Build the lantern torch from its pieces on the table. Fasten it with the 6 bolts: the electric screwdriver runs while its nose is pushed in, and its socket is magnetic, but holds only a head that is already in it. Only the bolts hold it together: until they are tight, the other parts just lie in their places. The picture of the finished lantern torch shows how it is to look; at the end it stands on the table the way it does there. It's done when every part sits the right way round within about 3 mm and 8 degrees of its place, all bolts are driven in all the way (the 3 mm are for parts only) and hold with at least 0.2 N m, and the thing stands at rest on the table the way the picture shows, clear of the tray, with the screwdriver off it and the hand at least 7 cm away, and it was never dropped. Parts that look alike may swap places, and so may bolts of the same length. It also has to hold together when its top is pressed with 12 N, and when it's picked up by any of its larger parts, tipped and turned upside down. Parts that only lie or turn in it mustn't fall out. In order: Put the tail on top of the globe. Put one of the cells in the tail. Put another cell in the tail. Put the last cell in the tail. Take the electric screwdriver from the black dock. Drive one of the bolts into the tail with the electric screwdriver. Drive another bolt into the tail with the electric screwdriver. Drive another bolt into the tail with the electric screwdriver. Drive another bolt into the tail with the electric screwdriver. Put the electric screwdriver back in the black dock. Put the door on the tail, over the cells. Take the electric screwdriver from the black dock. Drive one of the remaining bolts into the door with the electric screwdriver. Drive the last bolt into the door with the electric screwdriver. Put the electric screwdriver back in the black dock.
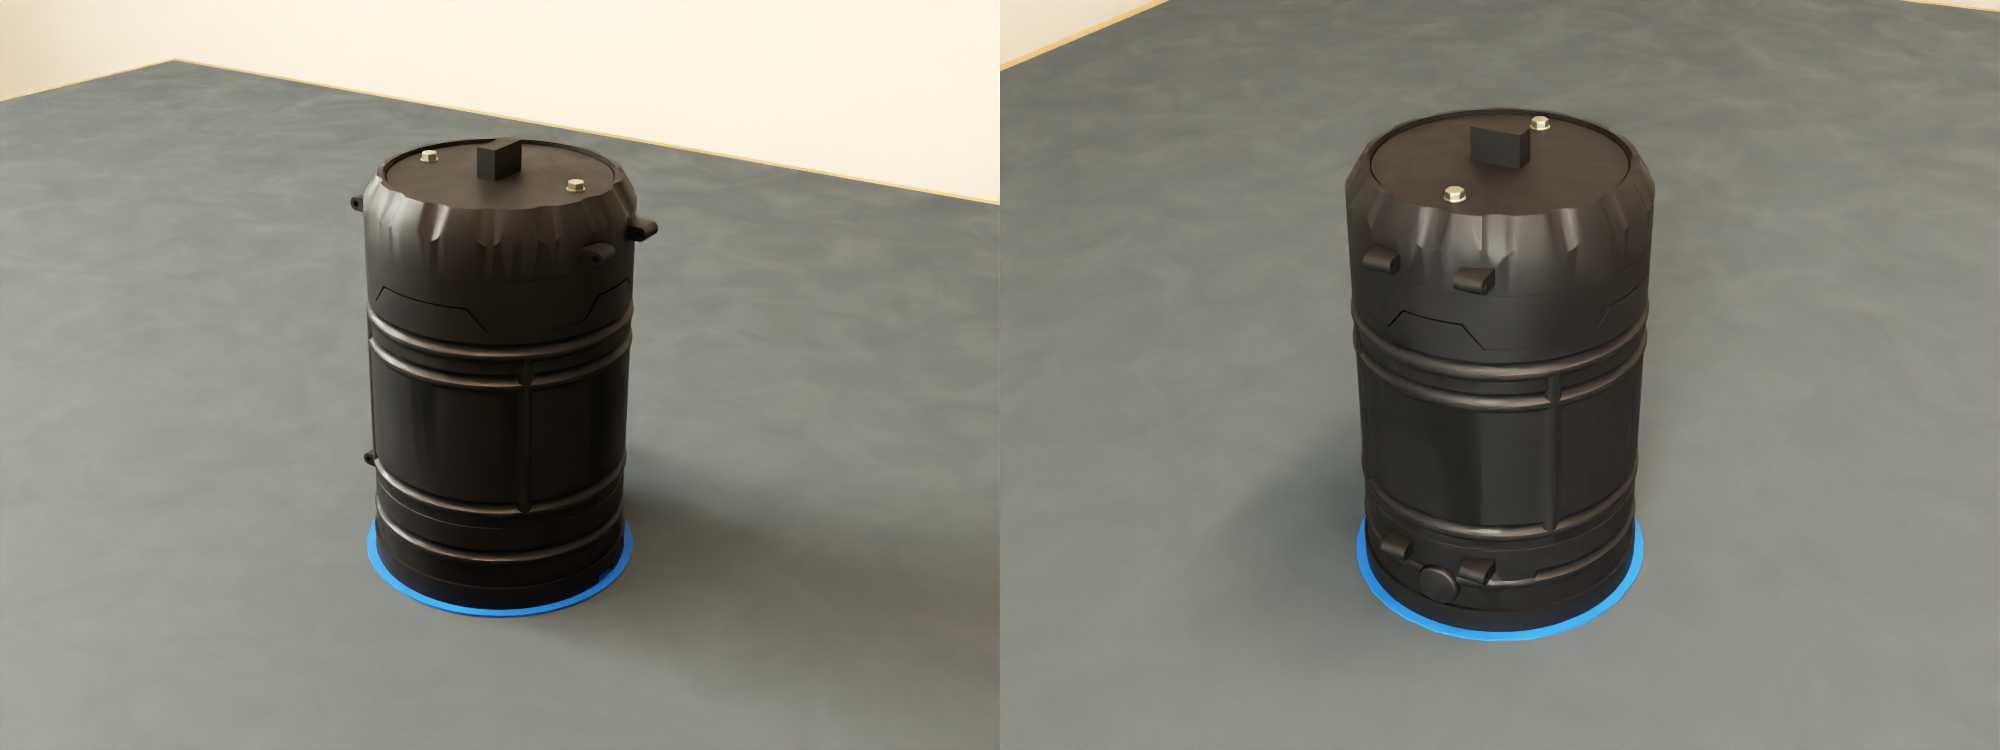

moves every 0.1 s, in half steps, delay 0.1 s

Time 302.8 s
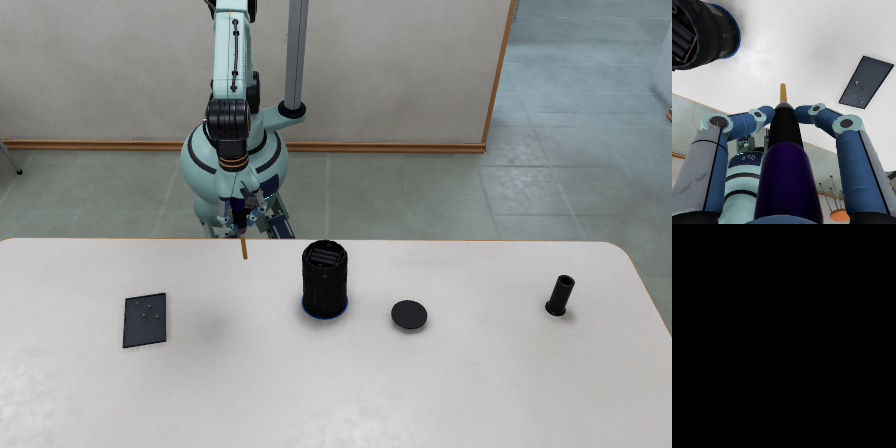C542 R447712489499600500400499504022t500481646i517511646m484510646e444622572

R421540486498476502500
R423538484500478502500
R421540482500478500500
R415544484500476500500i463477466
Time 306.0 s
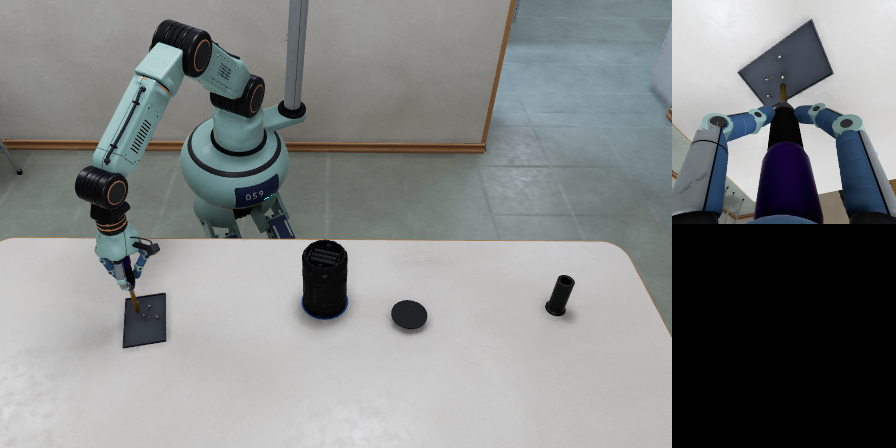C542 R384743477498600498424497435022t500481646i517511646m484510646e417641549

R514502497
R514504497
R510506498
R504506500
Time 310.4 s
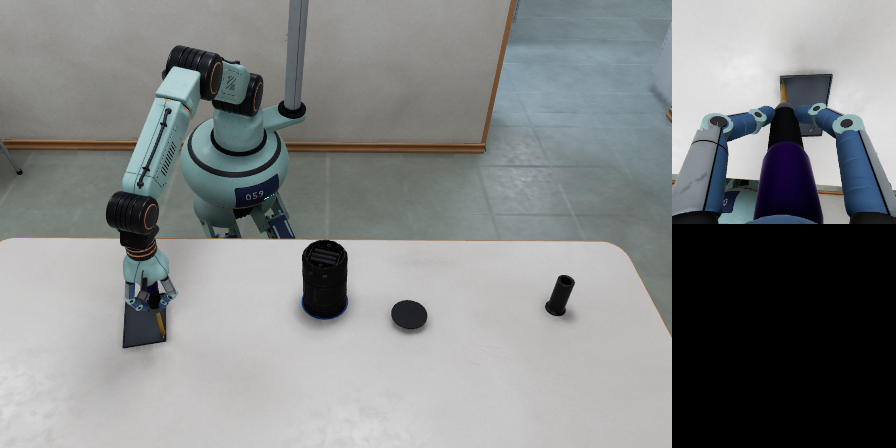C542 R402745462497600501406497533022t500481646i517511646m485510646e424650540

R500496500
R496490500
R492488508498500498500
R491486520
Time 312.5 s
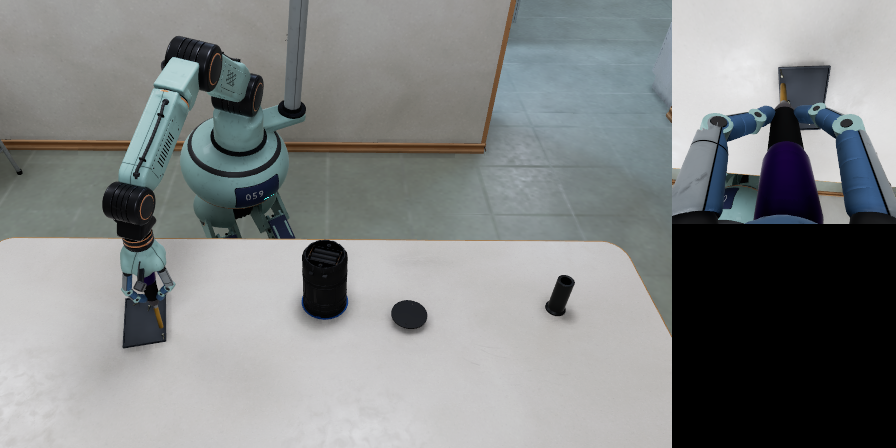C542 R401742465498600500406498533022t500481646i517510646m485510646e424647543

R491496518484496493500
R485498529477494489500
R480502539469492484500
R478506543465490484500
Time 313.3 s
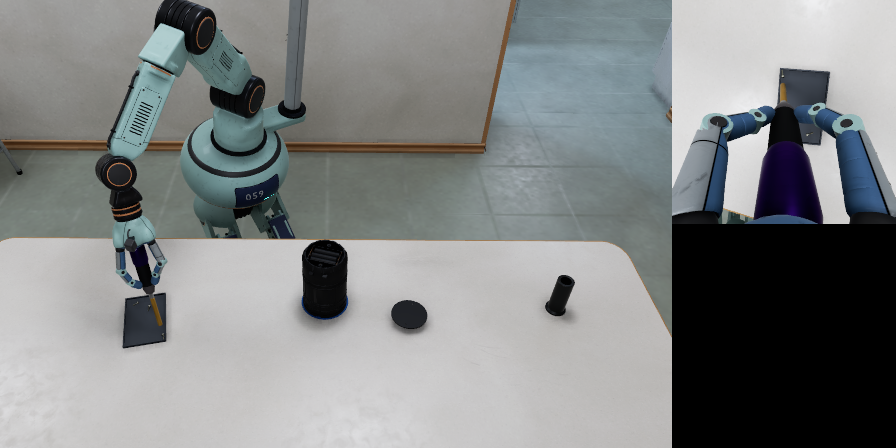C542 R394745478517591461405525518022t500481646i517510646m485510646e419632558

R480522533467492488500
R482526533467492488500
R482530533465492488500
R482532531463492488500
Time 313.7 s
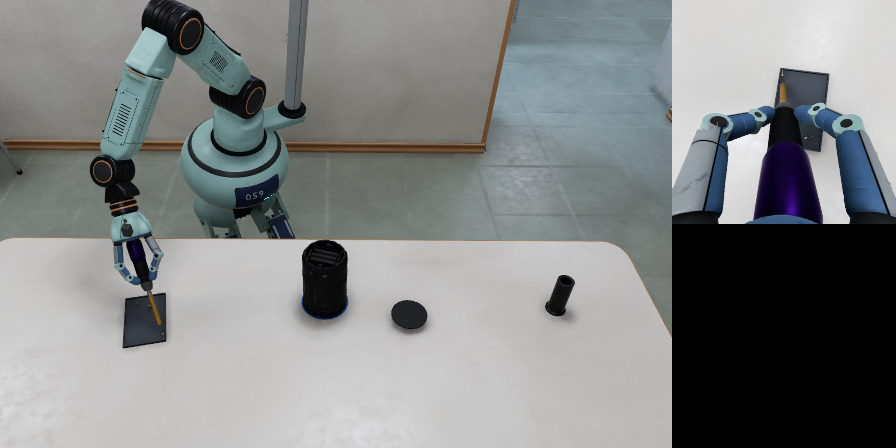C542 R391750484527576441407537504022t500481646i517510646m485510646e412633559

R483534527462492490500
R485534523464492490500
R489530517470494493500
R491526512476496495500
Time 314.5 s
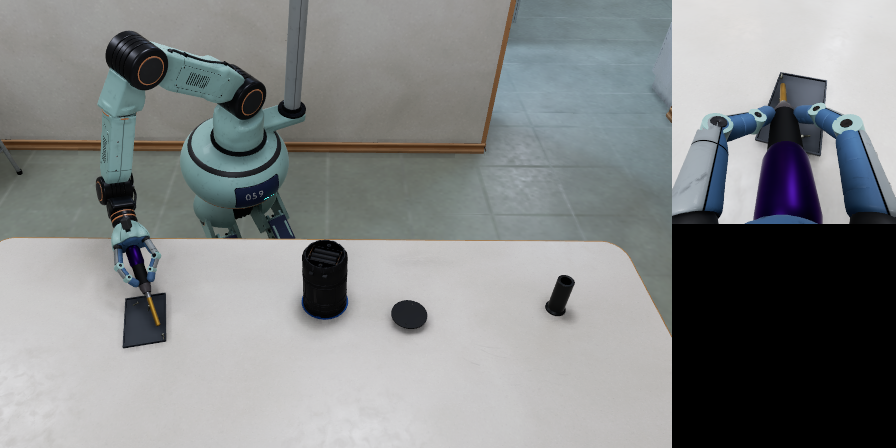C542 R386760491538546420412543482022t500481646i517510646m485510646e391650552

Rm536478467
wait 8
R502500498
R506506494
R510510492
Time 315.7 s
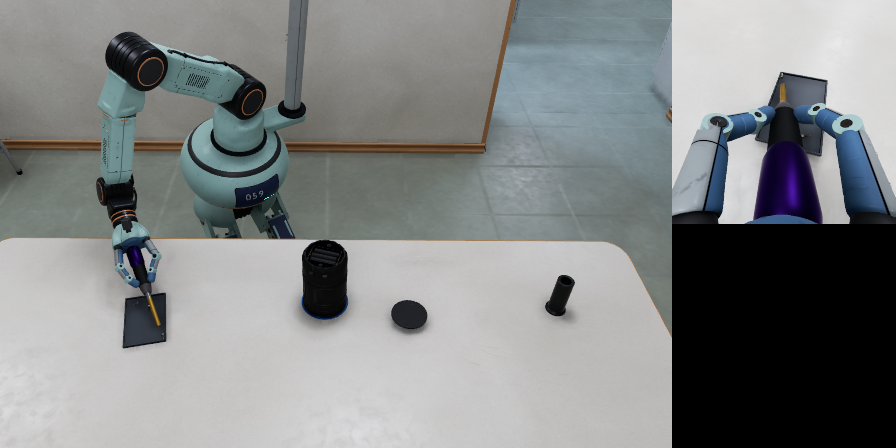C542 R387761490538546420412543482022t500481646i517511646m484510646e390650552

R510510492
R510506492
R512504493m535479468
R510502492502500500500
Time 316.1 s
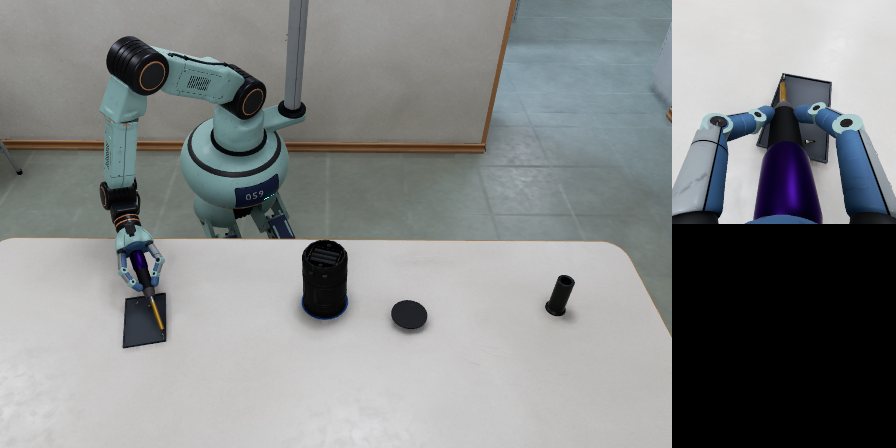C542 R389762489539545419412543482022t500481646i517510646m485510646e391652550

R508502492
R506502494m535478468
hold
hold
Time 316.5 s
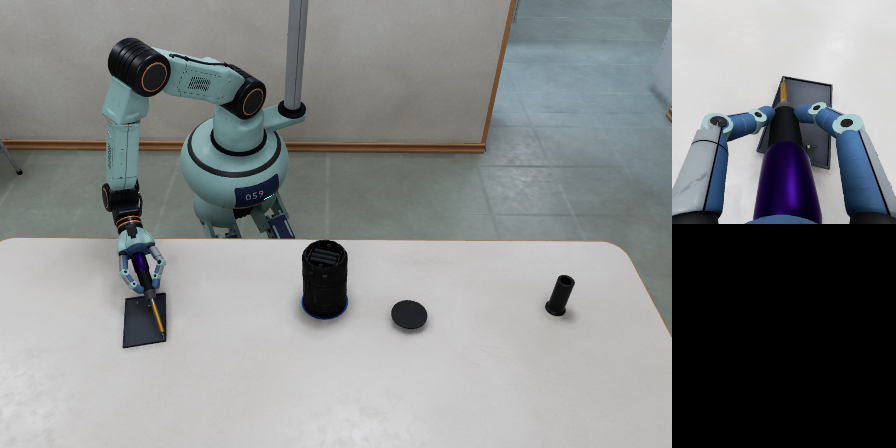C542 R390762487538544419412543483022t500481646i517510646m485510646e392652549

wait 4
R504502498
R504502494
R504502494
R500500502500500500500
R502500504502500500500
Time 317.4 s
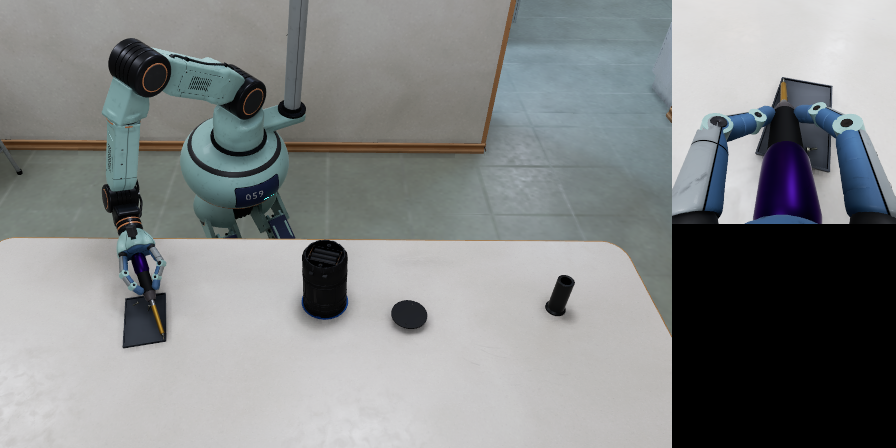C542 R390762486538544419412543483022t500481646i517510646m485510646e392653549

R502500502m535478468
Rt501531480
Rt501531480
Rt501531480
Rt501531480
Rt501531480
Rt501531480
Rt501531480
Rt501531480
Rt501531480
Rt501531480
Rt501531480
Rt501531480
Rt501531480
Rt501531480
Rt501531480
Rt501531480
Rt501531480i462476465m534477468
Rt501531480
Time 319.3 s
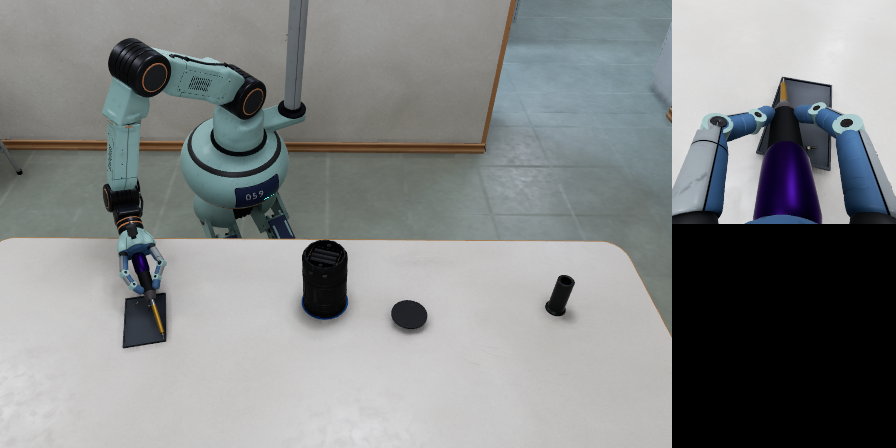C542 R390762487537544418412543483022t500481646i517510646m485510646e392652549

Rt501531480
Rt501531480
Rt501531480
Rt501531480
Rt501531480
Rt501531480
Rt501531480
Rt501531480
Rt501531480
Rt501531480
Rt501531480
R502500500504498500500t501531480
R502502500508500492500t501531480
R502502500511506483500t501531480
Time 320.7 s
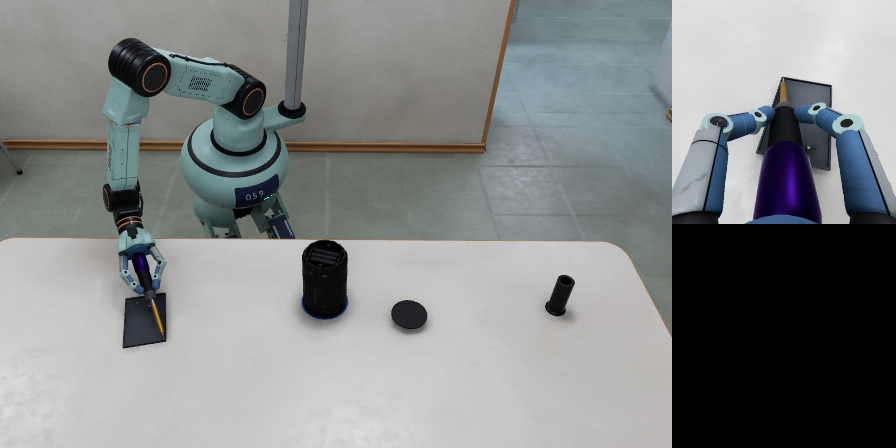C542 R390762487537544419412544483022t500481646i517510646m485509646e392652549

R504502498513510477500t501531481
R504500498515512475500t501531480
R504500500517512475500t501531480
R504500500515512475500t501531480
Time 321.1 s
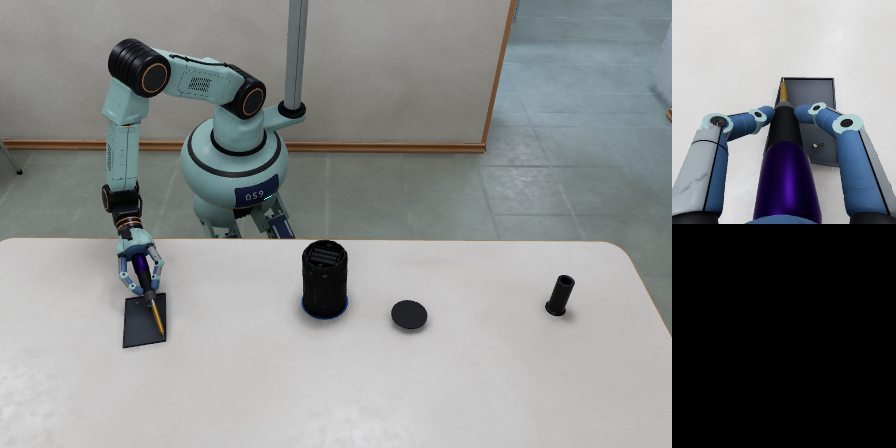C542 R390762487538544419419558493022t500481646i517510646m485509646e392653549

R504502500515512475500t501531481
R502502498515510475500t501531481
R502500498515512473500t501531481m534478469
R504500500515512473500t501531481
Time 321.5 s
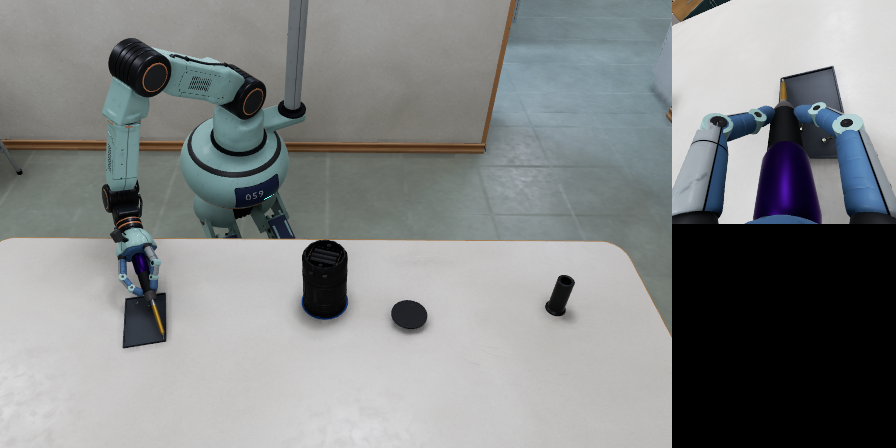C542 R390762486539544419431572507022t500481646i517510646m485509646e392653549

R504500500515510475500t501531480
R502500500513510477500t501531481
R504500500511506485500t501531480
Rt501531480
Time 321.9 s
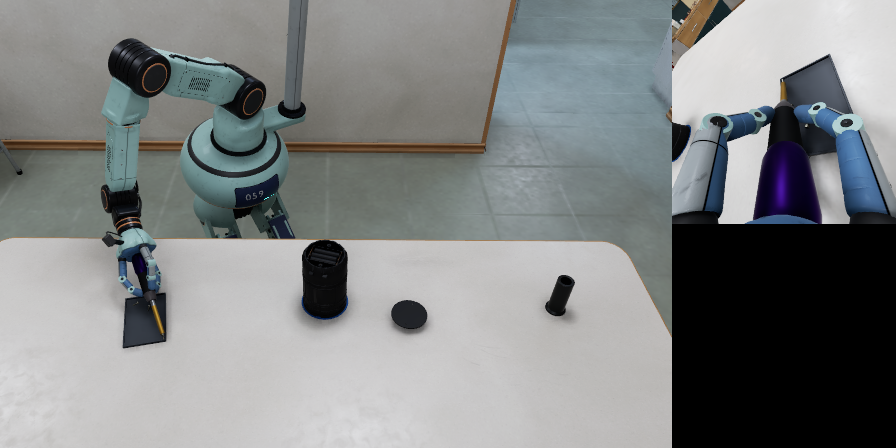C542 R390762486539544419446582519022t500481646i517510646m485509646e392653549

Rt501531480
Rt501531480
Rt501531480
Rt501531480i462477465
Rt501531480
Rt501531480
Rt501531480
Rt501531480
R502500500500494506500t501531480
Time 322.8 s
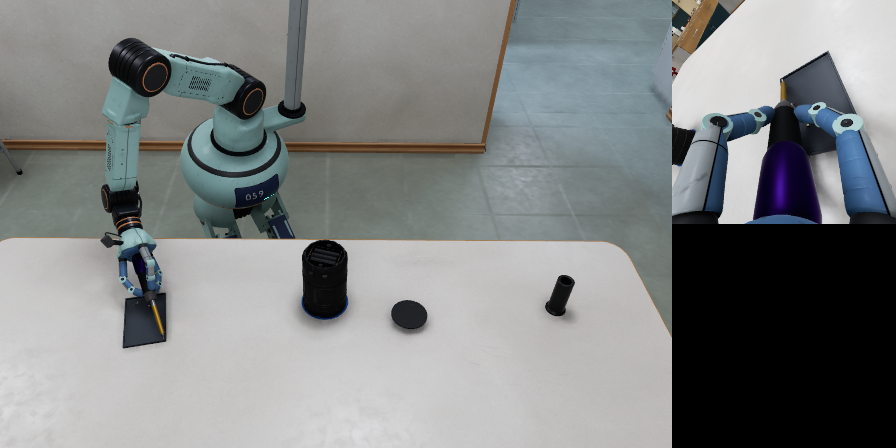C542 R390762486539545419450584522021t500481646i517510646m485509646e393652549

R502500500495490516500t501531480
R502502498491486522500t501531480
R502502498489482525500t501531480
R504502498489482527500t501531480
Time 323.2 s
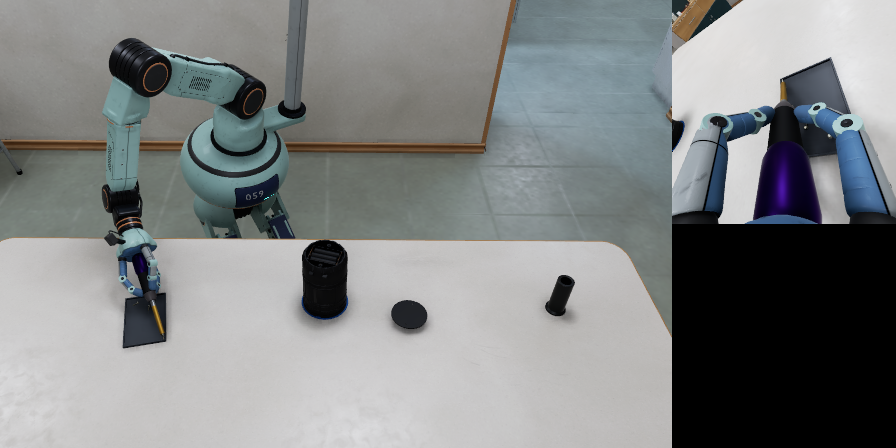C542 R390762486538544419439578514021t500481646i517510646m485509646e393652549

R504500500489482527500t501531480
R502500500491482528500t501531480m533478470
R502502498489482529500t501531480
R504502498489482527500t501531480
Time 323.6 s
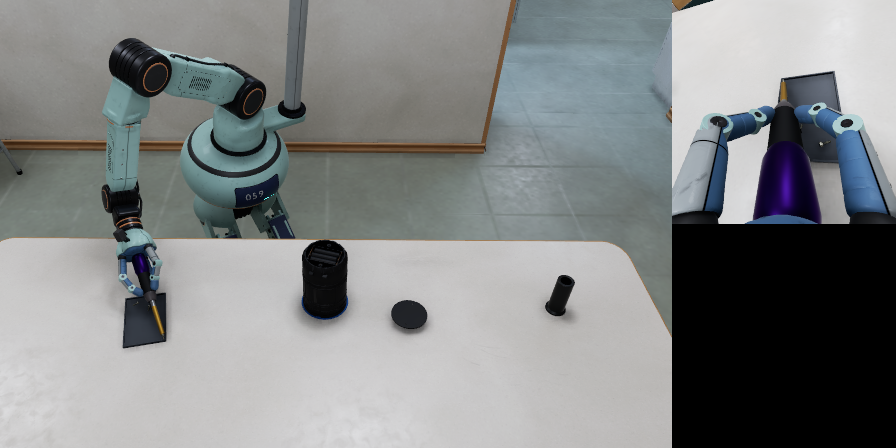C542 R390762486538545419423564499021t500481646i517511646m485509646e393652549

R504502500491484528500t501531480
R502502500491484528500t501531480
R502502498489482527500t501531480
R502502498489482527500t501531480m534479470
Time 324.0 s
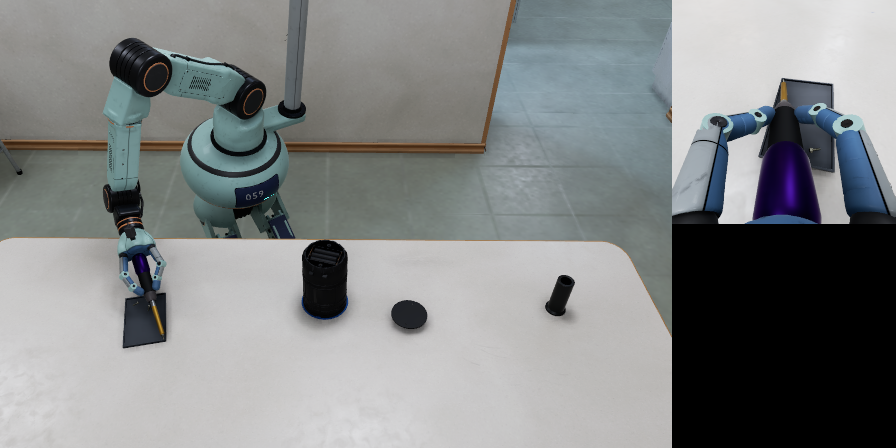C542 R390762486537544419412546485021t500481646i517511646m485509646e393652549

R502502500489482529500t501531480
R504502500491482530500t501531480i463475465
R502502500491482528500t501531480
R502502498491482528500t501531480
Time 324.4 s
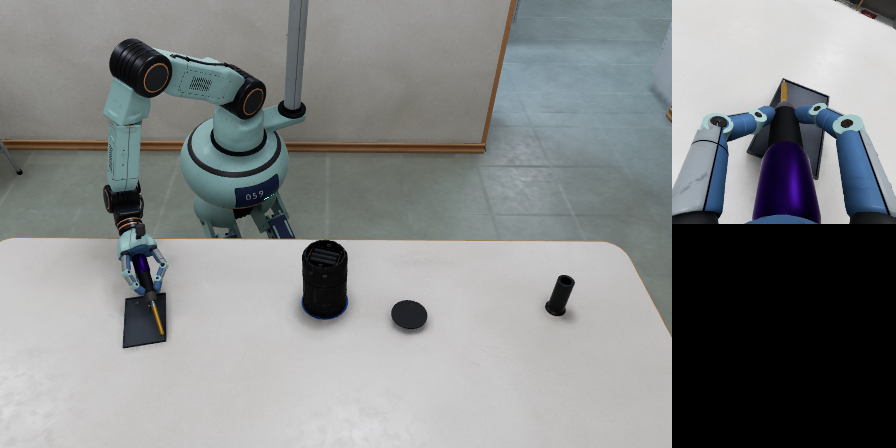C542 R390762486537544418408526472022t500482646i517511646m485509646e393652549

R502502498491482528500t501531480
R502502500491482528500t501531480
R502502500491484528500t501531480
R502502498491484528500t501531480
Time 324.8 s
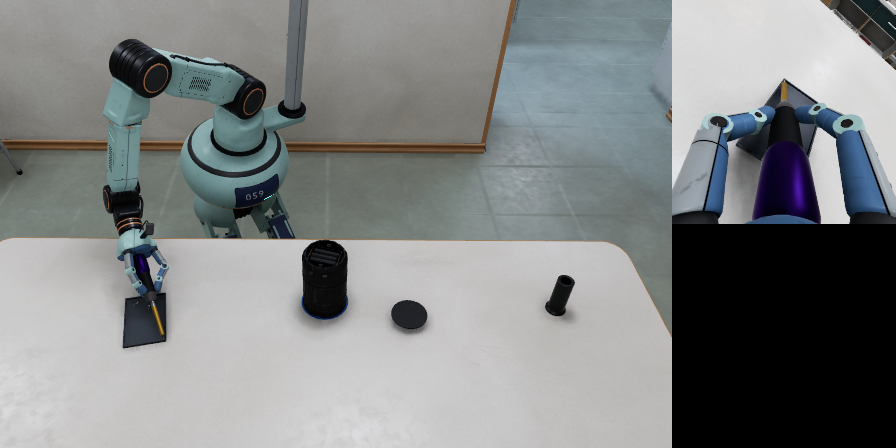C542 R390762486537544418409501459022t500482646i517511646m485509646e393653549

R502502498491484528500t501531480
R502502498493488520500t501531480
R502502498498492510500t501531480
R502502498502496504500t501531480m534479471
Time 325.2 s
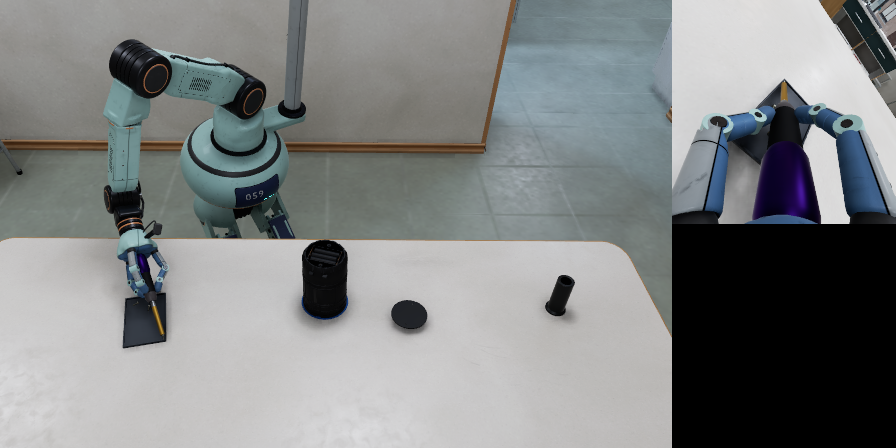C542 R390762486537543418413484453022t500482646i517511646m485509646e393653549

Rt501531480
Rt501531480
Rt501531480
Rt501531480
Rt501531480
Rt501531480
Rt501531480m534480471
Rt501531480
Rt501531480
Rt501531480
Rt501531480
Rt501531480
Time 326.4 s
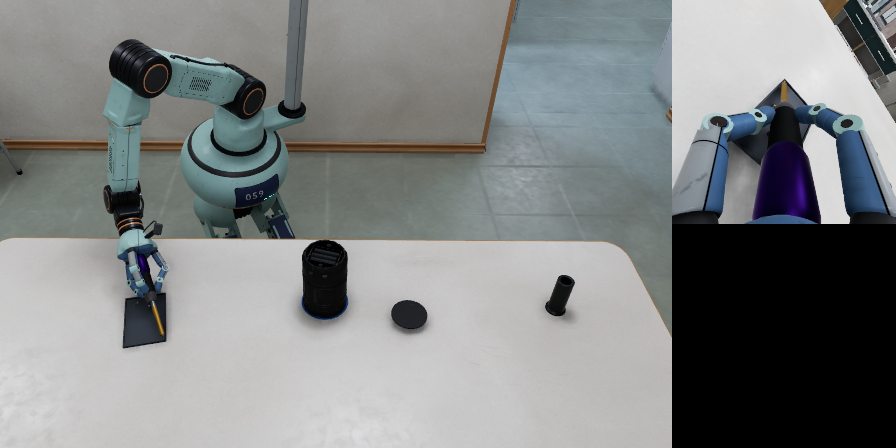C542 R390762486537543418414482452022t500482646i517511646m485510646e393653549

Rt501531480
Rt501531480
Rt501531480
Rt501531481
R500500498t501531481
R498498500t501531481
R496494502t501531481i463474465
R496482504506498502500t501531480
R500468504508498506500t501531480i462474462
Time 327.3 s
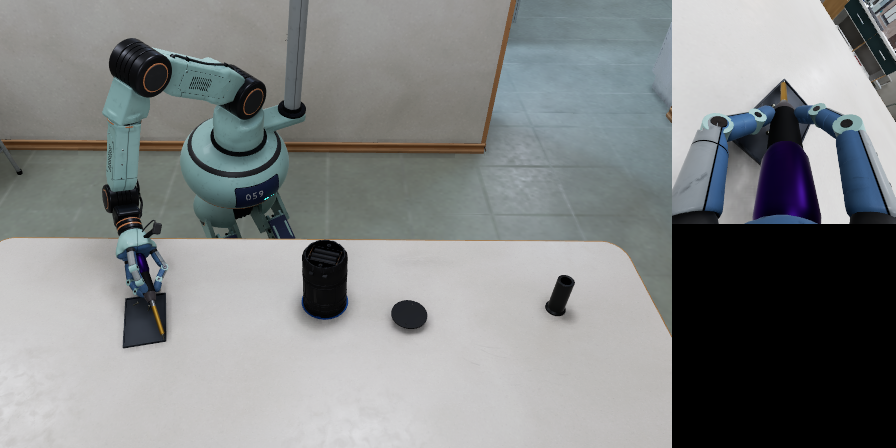C542 R390762486537544419414483451022t500481646i517511646m485509646e393652549

R506454500515498511500t501531480
R514444495523496517500t501531480m534481472
R521436487529492523500t501531480
R525434483535490528500t501531480
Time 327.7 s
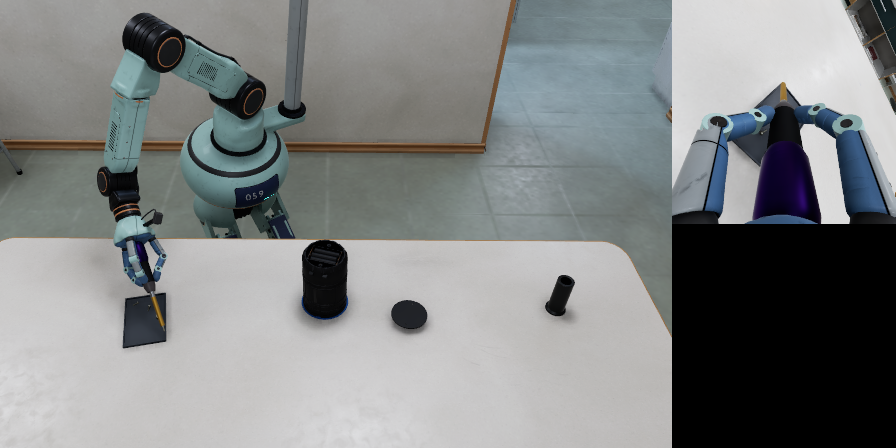C542 R391753486535555424417481448022t500481646i517511646m485509646e401641555

R527436479539490530500t501531480
R529438475539490528500t501531480
R529444473537490526500t501531480
R529452473535490524500t501531480
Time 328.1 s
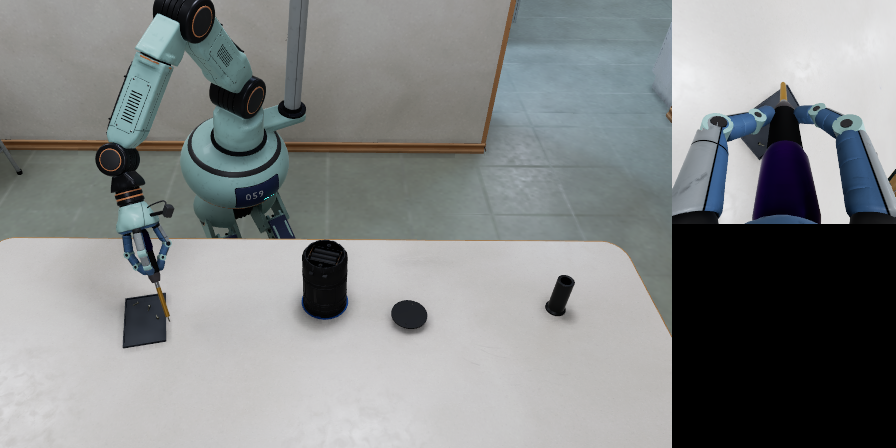C542 R397739482525582448426481435021t500481646i517510646m485509646e418628564

R532460469535488524500t501531480m533481472
R534464468535488522500t501531480
R532470467535488522500t501531480
R528476467535488522500t501531480
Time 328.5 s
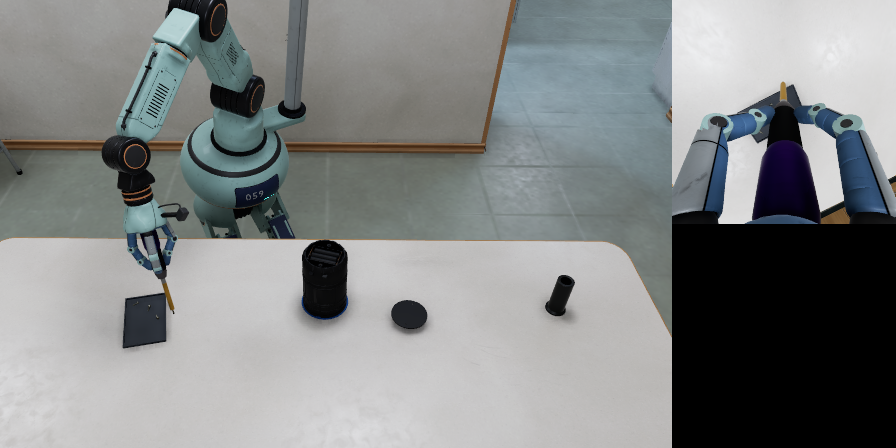C542 R404731476513595473435487425021t500481646i516511646m485509646e425627563

R523484471533490518500t501531480
R521488475527492513500t501531480
R515492483520494509500t501531480
R508496490512496507500t501531480i463474463
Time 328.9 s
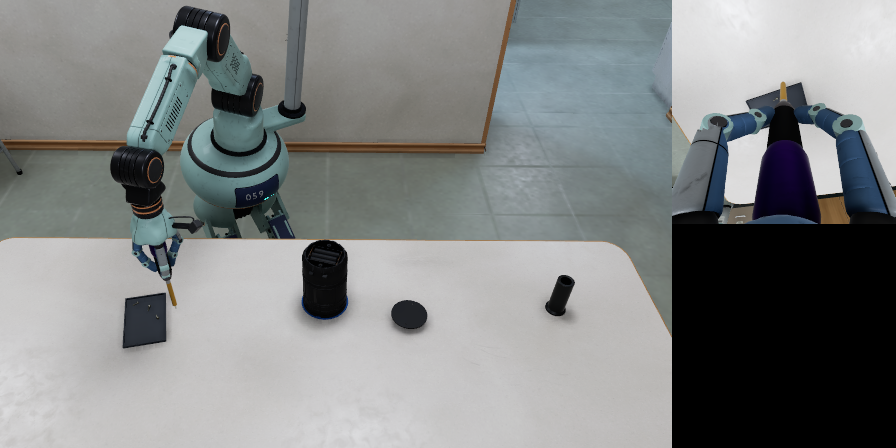C542 R409728470501600496442497419021t500481646i516511646m485509646e428635553

R504498496506498504500t501531480
Rt501531480
Rt502531480
Rt502531480
Rt502531480m533481473
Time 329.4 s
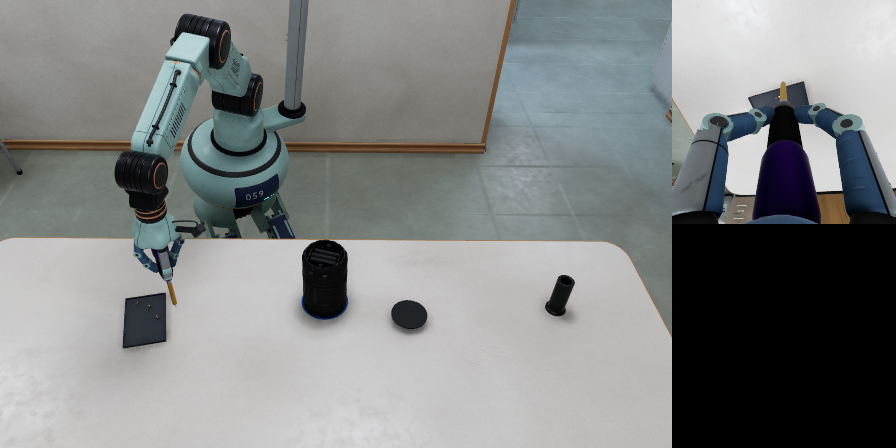C542 R409728470499600500443499418021t500481646i517510646m485509646e429637550

Rt502532480
Rt502532480
Rt502532480
Rt502531480
Rt502531480
Rt502532480
R502498500t502532480
R510494500500498498500t502532480
R520488503t502532480
R536480506500494500500t502532479
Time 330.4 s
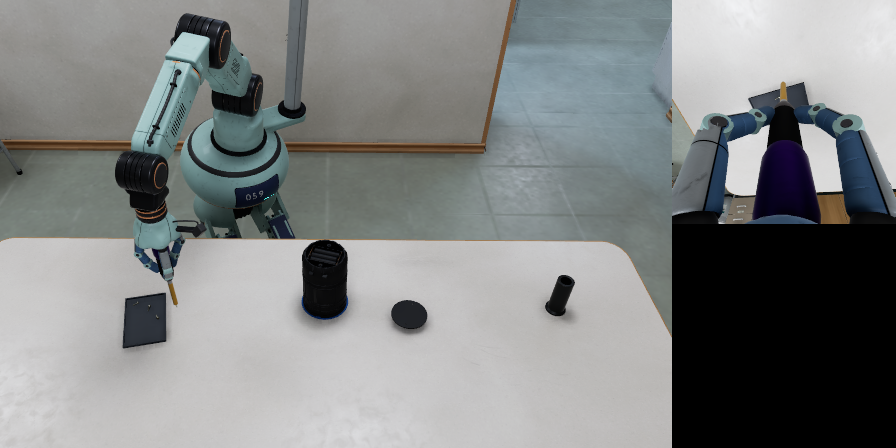C542 R410727470499600500443499418021t500481646i517511646m485509646e429637551

R552472511500490500500t502532479
R567466513500486500500t502532479
R575462514500484500500t502532479
R578458512500484500500t502532479
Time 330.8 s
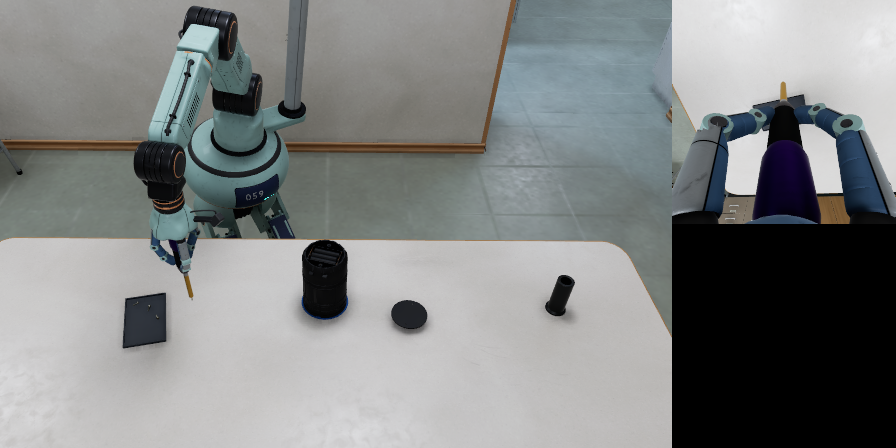C542 R421722472499600499450499414021t500481646i517511646m485509646e434634554

R578458512500484500500t502532479
R581458514500484500500t502532479
R581460516502484500500t502532479
R581462516502484498500t502532479
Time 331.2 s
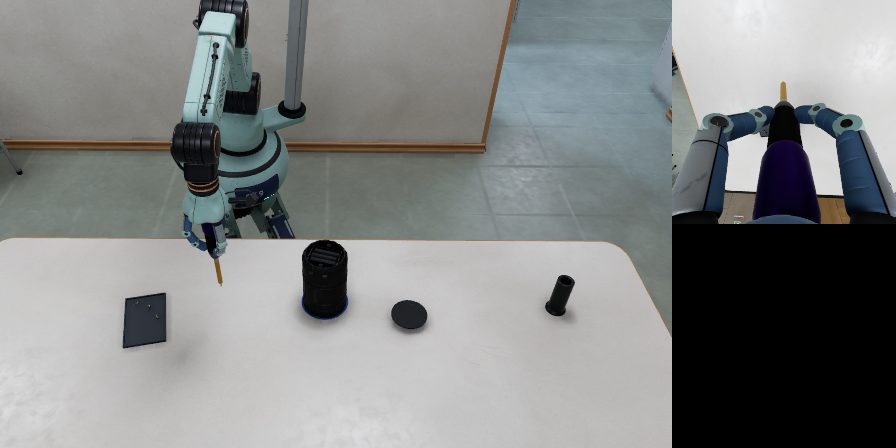C542 R436714474499600499459499409021t500481646i517511646m485509646e440630560

R583464514500484498500t502532479m532482473
R583464516500484500500t502532479
R585464516500484500500t502532480
R585468514500484498500t502532480
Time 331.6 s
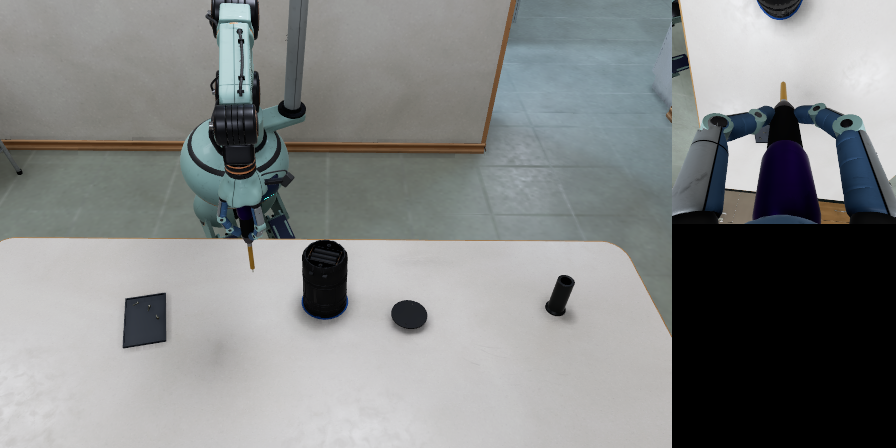C542 R456705478499600499472499404021t500481646i517511646m485509646e446628563

R582474512500482498500t502532480
R576480512500482500500t502532480m532482474
R565486513500482500500t502532480i463473464
R556492511500482498500t502532480
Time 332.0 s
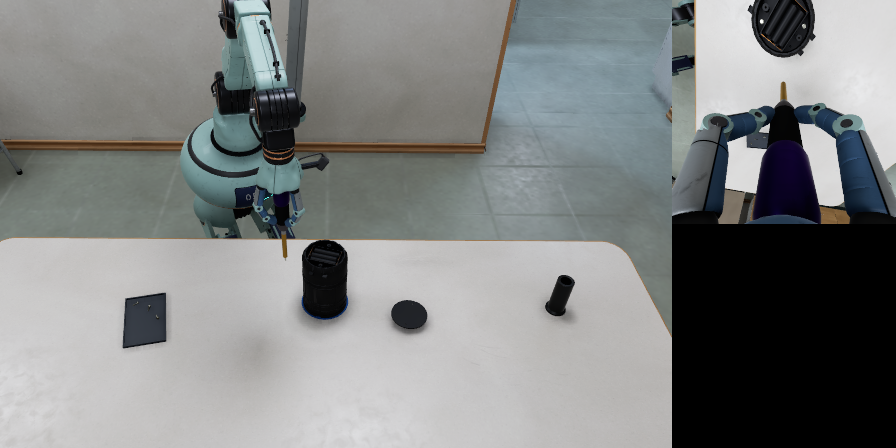C542 R474700481499600499485499401021t500481646i517511646m485509646e452628565

R546498508500484498500t502532480
R536506506502486500500t502532479i463474464
R524512505502488500500t502532479
R512510503t502532479
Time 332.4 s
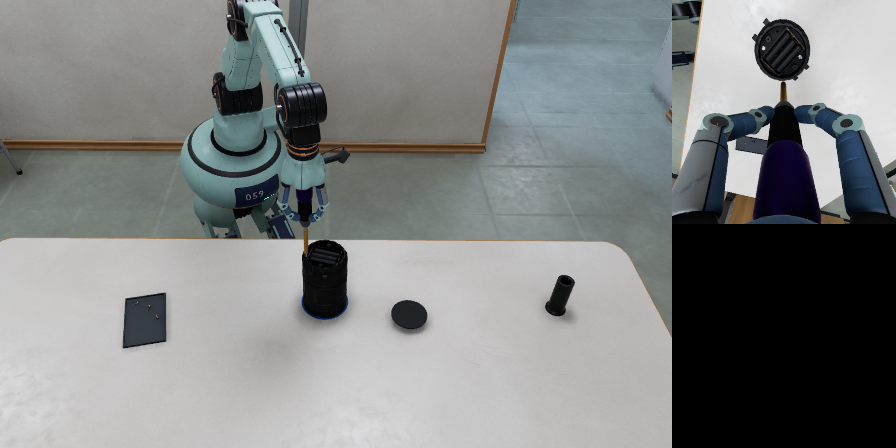C542 R485700483499600499497499400021t500481646i517510646m485509646e455629564

R506504502498496498500t502532479
Rt502532479
Rt502532479
Rt502532479
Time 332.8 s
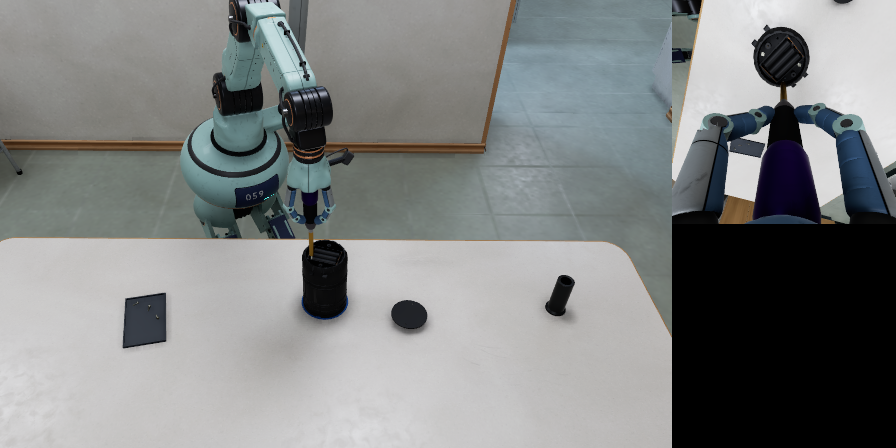C542 R487701483500600499501499400021t500481646i517510646m485509646e456629565

Rt502532479
Rt502532479
Rt502532479
Rt502532479
Rt502532479
Rt502532480
Rt502532480
Rt502532479
Rt502532479
Rt502532480
Rt502532480
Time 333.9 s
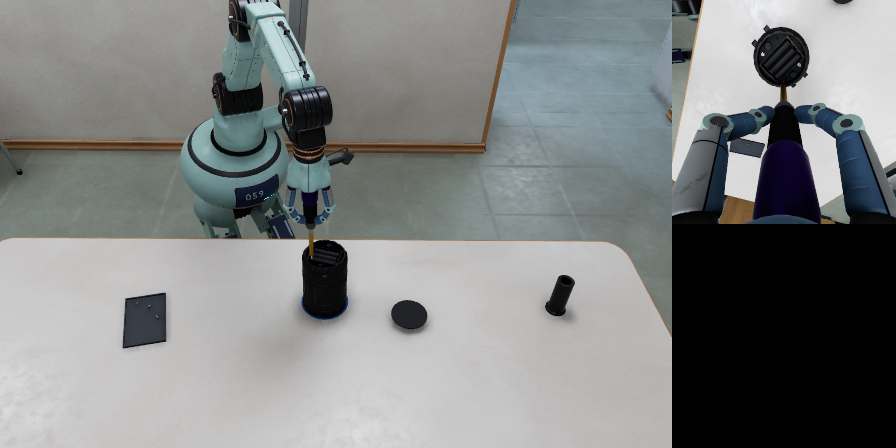C542 R487701483500600499501499400021t500481646i517510646m485509646e456629565

R500500500t502532479m531482475
R500502496t502532479
R500504496t502532479
R500506496500500502500t502532479
R502506498t502532479
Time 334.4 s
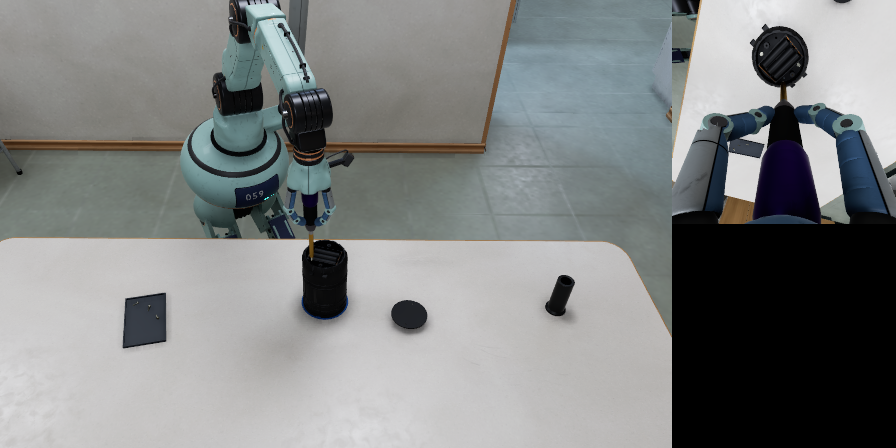C542 R487702483499600499501499400021t500481646i517510646m485509646e456630564

R502508500500500500500t502532479
R500508500t502532479
R498508500t502532479
R500508500t502532479
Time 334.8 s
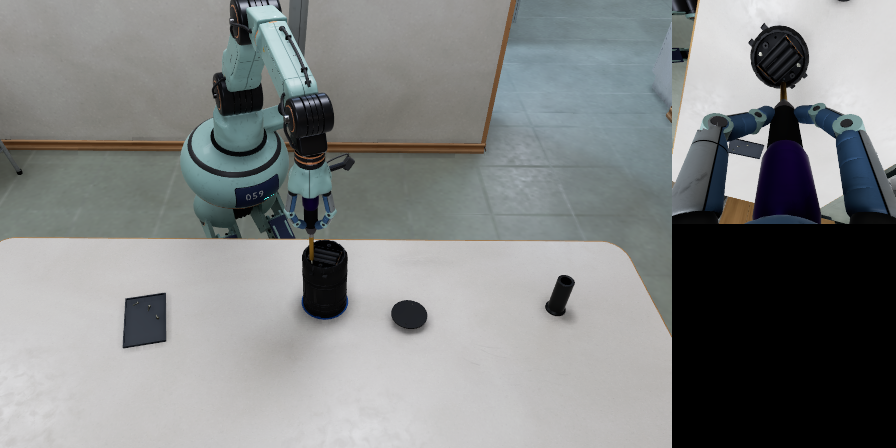C542 R487704482499600499501499400021t500481646i517510646m485509646e456630563

R500508500t502532479
R500508502t502532479
R500510502t502532479
R500510502t502532479
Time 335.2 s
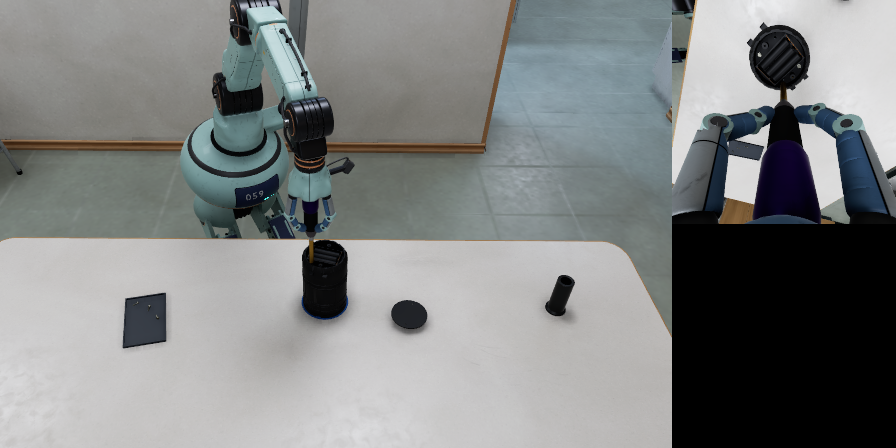C542 R487707483499600499501499400021t500481646i517510646m485509646e457630563

R500508500t502532479
R500498500t502531480
Rt502531480
Rt502532479i463473463
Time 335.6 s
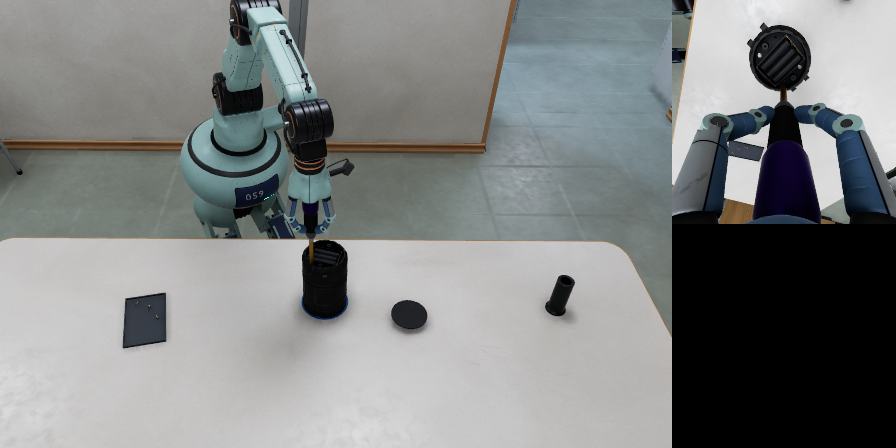C542 R487707483499600499501499400021t500481646i517510646m485509646e457630563

Rt502532479
Rt502532479
Rt502531480i463474464
Rt502531480
Rt502532479
R500502500t502532479i463473463
R500510500498500498500t502532479
R500512500t502531480i463474464m531482476
Rt502531480
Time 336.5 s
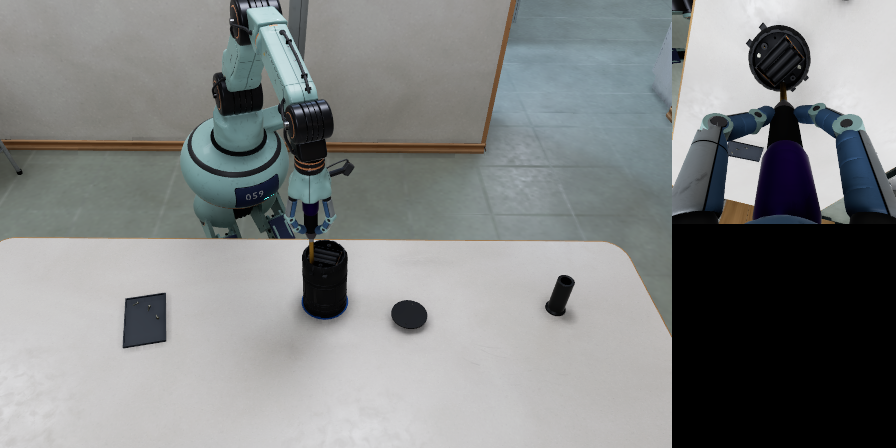C542 R487708483500600498501498400021t500481646i517510646m485509645e456630563

Rt502531480i464474464
R498508500t502532480
R498508500t502532480i464474465
Rt502532480m530482476
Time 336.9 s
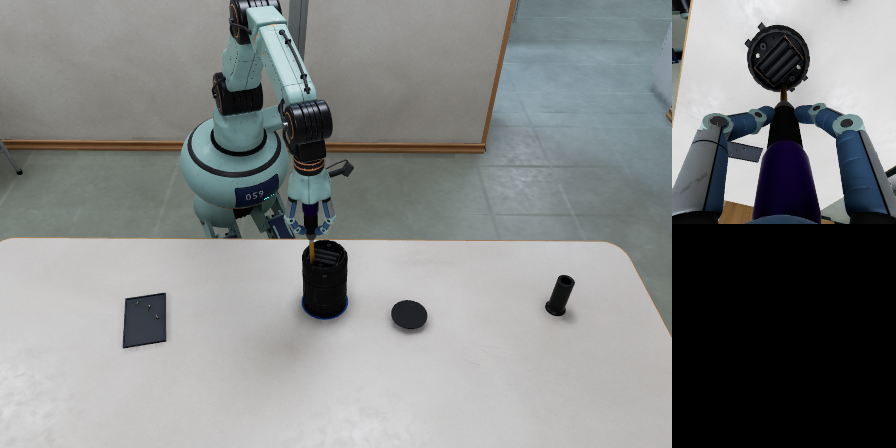C542 R487708482500600498501498400021t500482646i517510646m485509646e456630564

R500506498t502531480
R502508498t502531480
R502508500t502532480
R500508504t502531480
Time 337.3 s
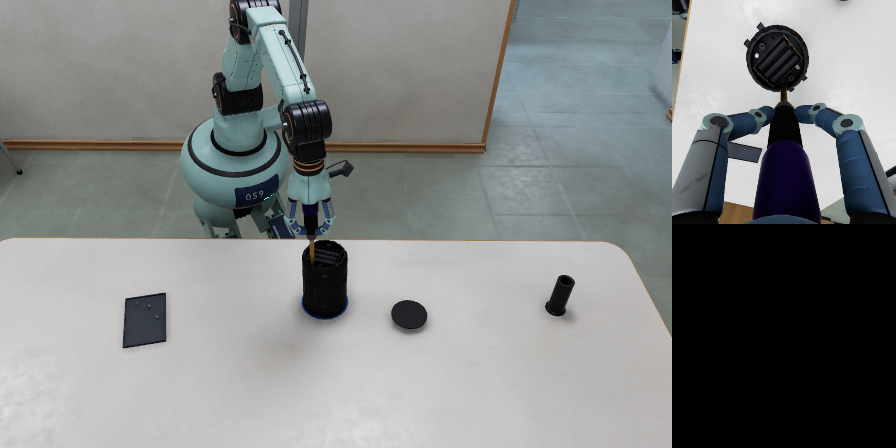C542 R487708482500600498501498400021t500482646i517510646m485510645e456630563

Rt502531480
Rt502532479
R498508502t502532479
Rt502532479
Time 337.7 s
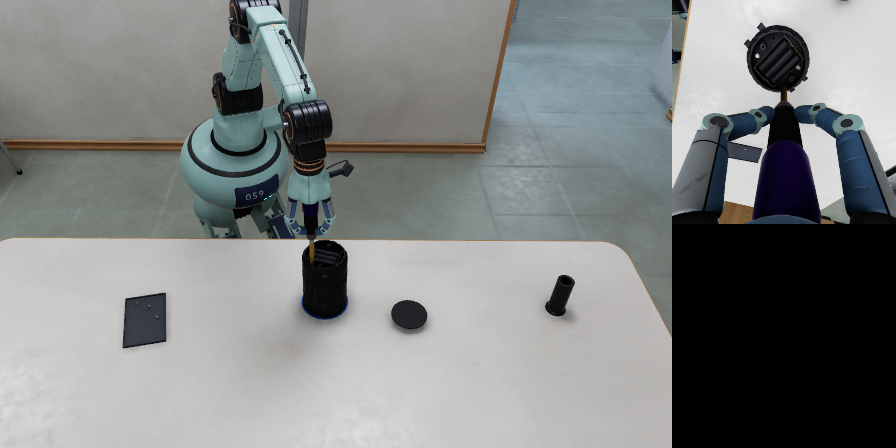C542 R487708483500600497501497400021t500482646i517510646m485510645e456630564

R496508500t502532479
Rt502532479
R498508498t502531480
R500508496t502531480
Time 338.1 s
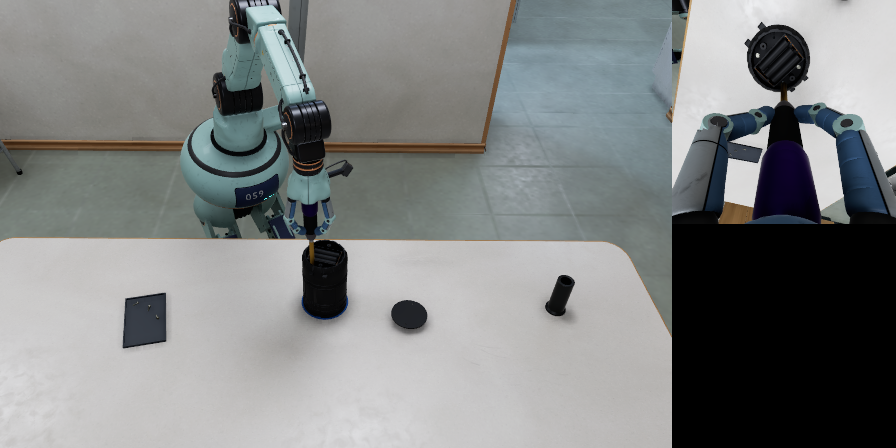C542 R487708483501600498501498400021t500482646i517510646m485510645e456630564

Rt502531481
Rt502531481
Rt502531481
Rt502531480
